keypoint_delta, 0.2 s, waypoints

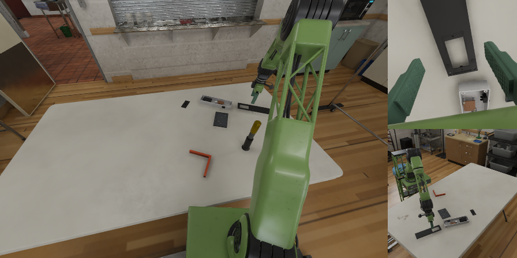R 436 651 891, -5 100 3, -24 1 -97, 84. Base. Head 2 48. Camera 747, 0 74 67, 100 0 0

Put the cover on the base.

R506511499500501498500501498 B500500500
